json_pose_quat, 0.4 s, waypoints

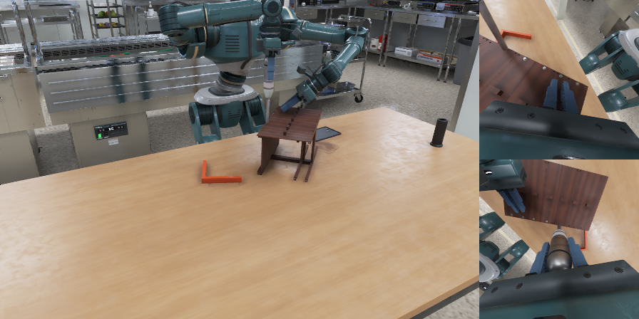R 445 -85 324, 1 0 -100, 93 -36 1, 34. L 371 34 171, -38 -67 -64, -87 50 0, 9. Base. Camera 1476 -725 621, -79 41 -45, 46 89 0
{"right": {"position": [0.445, -0.085, 0.324], "rotation": [0.002, 0.825, 0.566, 0.006], "gripper": 0.034}, "left": {"position": [0.371, 0.034, 0.171], "rotation": [0.367, 0.453, -0.783, 0.215], "gripper": 0.009}, "base": [0.000, 0.000, 0.000]}

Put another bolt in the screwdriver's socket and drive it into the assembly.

{"right": {"position": [0.445, -0.085, 0.319], "rotation": [-0.003, 0.825, 0.566, 0.004], "gripper": 0.000}, "left": {"position": [0.371, 0.034, 0.167], "rotation": [0.367, 0.453, -0.784, 0.213], "gripper": 0.010}}
